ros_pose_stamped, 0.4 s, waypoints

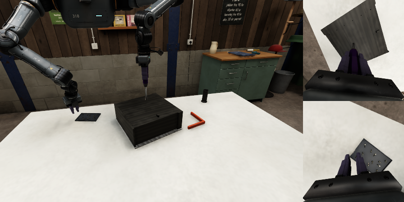R 244 -189 76, -29 -12 -95, -46 89 2, 20. L 414 266 314, 0 0 -100, 91 -42 0, 27. Base. Camera 1208 74 581, -85 24 -46, 28 96 -2
right_pose: {position: {x: 0.2441, y: -0.1891, z: 0.0762}, orientation: {x: 0.235, y: -0.959, z: 0.026, w: 0.156}}
right_gripper: {position: 0.0198}
left_pose: {position: {x: 0.4144, y: 0.2665, z: 0.3143}, orientation: {x: -0.844, y: -0.537, z: -0.002, w: 0.001}}
left_gripper: {position: 0.0273}
base: {forward: 0.0000, left: 0.0000, turn_left: 0.000}

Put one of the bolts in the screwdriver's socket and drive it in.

right_pose: {position: {x: 0.2157, y: -0.1604, z: 0.0375}, orientation: {x: 0.193, y: -0.966, z: 0.036, w: 0.169}}
left_pose: {position: {x: 0.4142, y: 0.2666, z: 0.3148}, orientation: {x: -0.844, y: -0.537, z: -0.002, w: 0.000}}
left_gripper: {position: 0.0000}
